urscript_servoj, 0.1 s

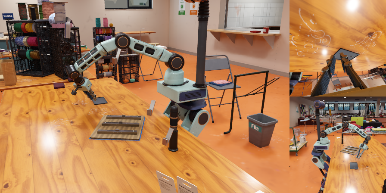R joints 12 61 -4 65 -29 80 -44, 516 -266 71, -47 -42 -77, 67 -75 0, 20. Torso joints 305. Base. Camera 881 1400 620, -39 -86 -31, -91 42 -2
servoj([0.2038, 1.0656, -0.0615, 1.1269, -0.5034, 1.4002, -0.7713])
rq_move(218)
set_torso([0.305])
set_base([0.000, 0.000, 0.0000])

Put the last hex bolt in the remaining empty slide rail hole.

servoj([0.1865, 1.0267, -0.0972, 1.2592, -0.6137, 1.2880, -0.8201])
